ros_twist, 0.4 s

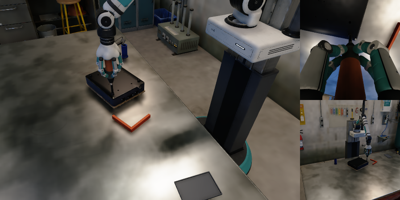R 662 -124 198, 2 0 -100, 41 91 1, 30, tips 0 -22 146, 22 -7 145, 14 19 146, -14 19 146, -22 -6 146. Base. Camera 874 729 773, -34 -68 -65, -90 43 2

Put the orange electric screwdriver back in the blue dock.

twist: {linear: {x: -0.002, y: 0.000, z: 0.050}, angular: {x: 0.00, y: 0.00, z: 0.00}}
gripper: {position: 0.015}
thumb: {thumb_x: 0.000, thumb_y: 0.000, thumb_z: 0.002}
index: {index_x: 0.000, index_y: 0.000, index_z: 0.000}
middle: {middle_x: 0.000, middle_y: 0.000, middle_z: 0.000}
ring: {ring_x: 0.000, ring_y: 0.000, ring_z: 0.000}
little: {little_x: 0.003, little_y: -0.001, little_z: -0.003}
cmd_vel: {linear: {x: 0.000, y: 0.000}, angular: {z: 0.000}}
